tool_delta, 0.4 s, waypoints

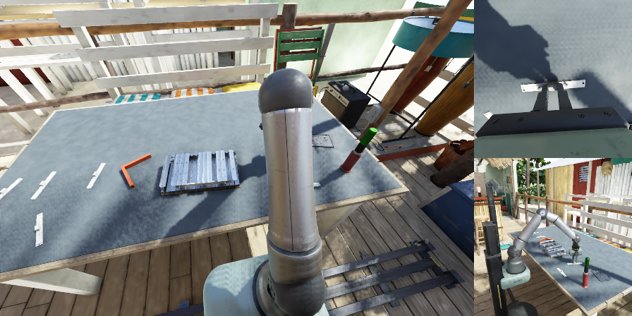R 192 605 577, 0 100 1, 20 -1 98, 17. Base. Camera 630, 0 74 67, 100 0 0

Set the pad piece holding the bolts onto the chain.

R505496469500500499494 B500500500
